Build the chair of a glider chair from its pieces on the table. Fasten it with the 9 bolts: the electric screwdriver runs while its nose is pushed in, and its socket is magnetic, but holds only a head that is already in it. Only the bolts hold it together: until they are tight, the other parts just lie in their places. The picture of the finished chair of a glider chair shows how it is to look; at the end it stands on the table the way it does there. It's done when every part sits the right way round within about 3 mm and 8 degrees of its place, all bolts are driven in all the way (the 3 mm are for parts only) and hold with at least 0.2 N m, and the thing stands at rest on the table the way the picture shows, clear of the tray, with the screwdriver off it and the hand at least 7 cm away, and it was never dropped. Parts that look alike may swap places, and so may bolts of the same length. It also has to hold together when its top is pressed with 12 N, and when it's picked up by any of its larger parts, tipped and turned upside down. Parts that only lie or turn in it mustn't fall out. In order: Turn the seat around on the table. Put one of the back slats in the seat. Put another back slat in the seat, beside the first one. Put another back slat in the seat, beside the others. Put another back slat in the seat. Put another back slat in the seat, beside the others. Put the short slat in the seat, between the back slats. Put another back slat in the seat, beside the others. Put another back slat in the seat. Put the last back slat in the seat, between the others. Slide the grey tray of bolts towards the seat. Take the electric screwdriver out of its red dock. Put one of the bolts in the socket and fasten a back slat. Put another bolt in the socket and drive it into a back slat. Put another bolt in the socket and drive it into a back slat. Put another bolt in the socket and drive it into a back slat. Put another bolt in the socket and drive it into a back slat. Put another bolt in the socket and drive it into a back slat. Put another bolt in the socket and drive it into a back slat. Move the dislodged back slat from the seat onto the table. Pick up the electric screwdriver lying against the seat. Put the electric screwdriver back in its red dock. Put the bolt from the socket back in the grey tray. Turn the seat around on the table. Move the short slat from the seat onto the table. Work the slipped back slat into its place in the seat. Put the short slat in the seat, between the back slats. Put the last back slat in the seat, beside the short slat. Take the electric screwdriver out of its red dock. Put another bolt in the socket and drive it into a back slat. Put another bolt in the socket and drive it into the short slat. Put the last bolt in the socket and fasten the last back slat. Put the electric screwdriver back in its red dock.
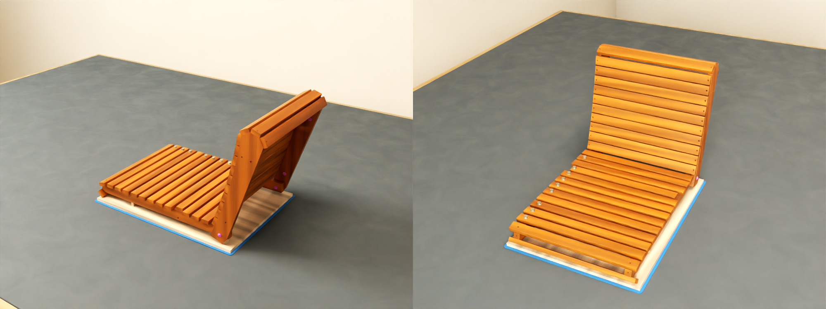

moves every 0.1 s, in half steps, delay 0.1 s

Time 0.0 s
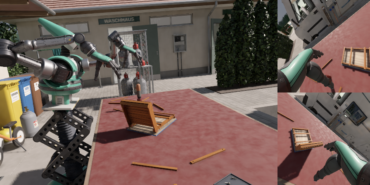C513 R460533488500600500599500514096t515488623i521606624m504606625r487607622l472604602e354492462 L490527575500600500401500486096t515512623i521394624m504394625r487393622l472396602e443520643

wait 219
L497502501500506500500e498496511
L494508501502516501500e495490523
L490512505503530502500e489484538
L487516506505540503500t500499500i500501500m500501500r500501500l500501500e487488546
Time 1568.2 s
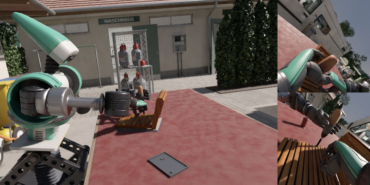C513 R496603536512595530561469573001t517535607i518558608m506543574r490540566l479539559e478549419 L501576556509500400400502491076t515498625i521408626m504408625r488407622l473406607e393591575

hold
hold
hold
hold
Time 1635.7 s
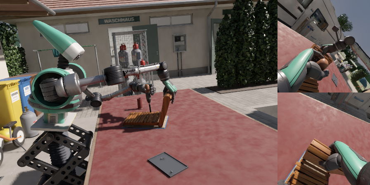C513 R541585544464591520589540478000t516533625i521546622m505545623r488546619l473584610e469531487 L512569559499503400400501501027t515474625i521432625m504432625r488431621l473429609e408593618

hold
hold
hold
hold
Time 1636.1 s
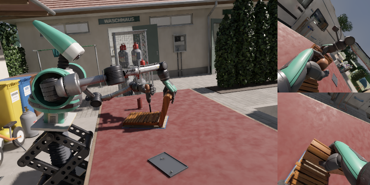C513 R541585544465591520589539477000t516533625i521546622m505545623r489546619l473584610e469531486 L512569559499503400400501501027t515474625i521432625m504432625r488431621l473429609e408593618

Rm500491495
Rm500492495
hold
hold
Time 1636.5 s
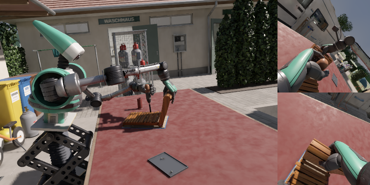C513 R541585544464591520589540477000t516533625i521546622m505544623r489546619l473584610e469531486 L512569559499503400400501501027t515474625i521432625m504432625r488431621l473429609e408593618

hold
hold
hold
Rm501494496
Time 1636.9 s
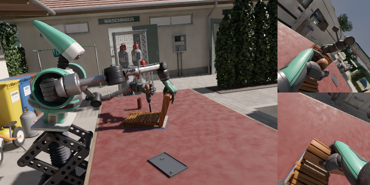C513 R541585544464591520589540478000t516532625i521546622m505545623r488546619l473584610e469531486 L512569559499503400400501501027t515474625i521432625m504432625r488431621l473429609e408593618

Rm501492495
hold
Rm502492496 L503498499502500501500
Rm501494496
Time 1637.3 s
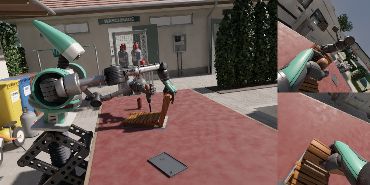C513 R541585544464591520589540478000t516533625i521546622m504545623r488547620l472584610e469531486 L512569559499503400400501501027t515474625i521432625m504432625r488431621l473429609e408593618

Rm501493496 L504500501501500503500
Rm500492496 L503502499
Rm498493496 L503500499
Rm499491496
